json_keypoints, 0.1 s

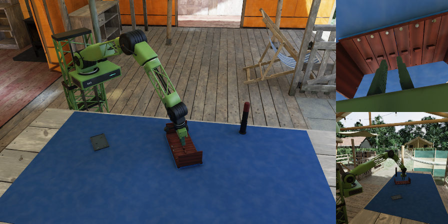R 1051 67 61, 7 11 -99, -89 46 -1, 24. Base. Camera 1900 -779 1097, -63 54 -56, 67 74 -3
{"arm": {"points": [1042.7, 53.9, 179.8, 1070.4, 57.2, 61.0, 1031.1, 77.4, 60.6]}, "base": [0.0, 0.0, 0.000]}

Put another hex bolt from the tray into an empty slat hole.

{"arm": {"points": [1002.6, 38.2, 194.1, 1022.6, 28.1, 74.2, 983.3, 47.2, 74.0]}, "base": [0.1, 0.1, 0.000]}
